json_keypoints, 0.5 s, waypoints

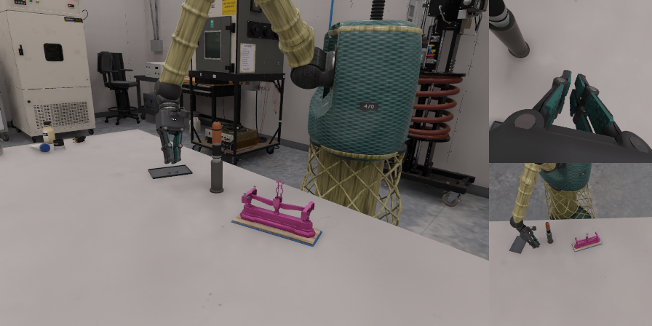R 488 -604 116, 44 24 -86, 73 -66 19, 10. Camera 1378 -160 429, -92 -22 -32, -24 97 3
{"arm": {"points": [435.0, -633.6, 219.4, 477.2, -594.2, 113.1, 499.4, -614.3, 118.8]}}

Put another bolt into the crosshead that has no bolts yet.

{"arm": {"points": [362.6, -691.9, 175.5, 366.4, -652.0, 61.3, 394.4, -664.0, 62.2]}}
